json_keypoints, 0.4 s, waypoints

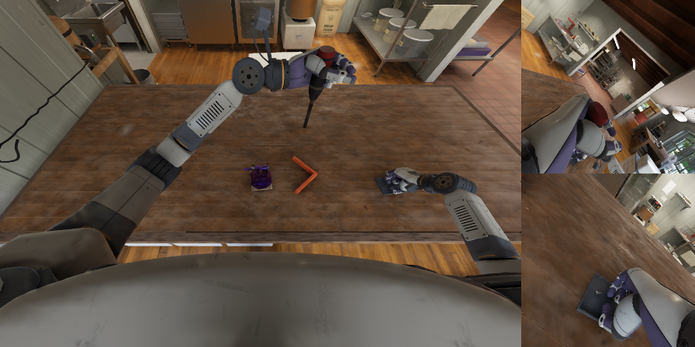R 466 -549 0, 0 0 -100, 99 12 1, 5, tips 17 33 106, 18 62 108, 6 44 74, -10 40 66, -21 39 59. L 496 -193 460, -51 -86 0, -86 51 -3, 9, tips 16 -16 126, 20 -37 117, 6 -43 77, -10 -39 76, -22 -36 74. Base. Head 0 58. Camera 119 0 656, 53 0 -85, 0 -100 0
{"right": {"points": [465.7, -549.6, 119.6, 454.1, -550.5, -0.5, 478.6, -547.6, -0.3], "thumb": [17.4, 33.0, 106.4], "index": [17.9, 61.9, 108.1], "middle": [5.8, 43.6, 74.1], "ring": [-10.2, 40.4, 66.0], "little": [-21.4, 39.4, 59.2]}, "left": {"points": [556.9, -89.2, 459.8, 483.7, -185.4, 459.5, 508.7, -200.0, 460.5], "thumb": [16.0, -15.8, 126.4], "index": [19.6, -36.8, 117.3], "middle": [5.8, -42.6, 77.4], "ring": [-10.1, -38.8, 76.0], "little": [-22.3, -36.0, 73.7]}, "base": [0.0, 0.0, 0.000], "head": [0.002, 1.013]}

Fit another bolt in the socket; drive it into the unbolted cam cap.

{"right": {"points": [455.6, -550.7, 120.2, 444.0, -551.7, 0.2, 468.3, -548.7, 0.3], "thumb": [17.7, 32.8, 106.8], "index": [17.0, 61.7, 109.4], "middle": [5.7, 43.7, 74.1], "ring": [-10.2, 40.4, 66.4], "little": [-21.2, 39.4, 59.1]}, "left": {"points": [556.5, -89.2, 461.2, 484.4, -186.0, 460.2, 507.2, -199.4, 461.0], "thumb": [16.6, -18.3, 127.5], "index": [19.9, -36.4, 117.7], "middle": [6.3, -43.2, 73.3], "ring": [-10.2, -40.6, 65.9], "little": [-21.0, -38.9, 58.7]}, "base": [0.0, 0.9, 0.000], "head": [0.004, 1.013]}
